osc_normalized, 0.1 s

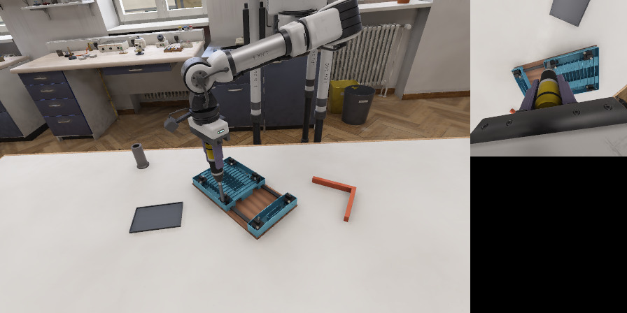R 739 -269 184, 3 4 -100, -75 -66 -5, 33. Base. Camera 1264 -155 573, -81 -9 -58, -5 100 -8

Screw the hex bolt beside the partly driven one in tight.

[0.006, 0.006, 0.000, -0.011, 0.002, 0.001, 0.57, 0.000, 0.000, 0.000]
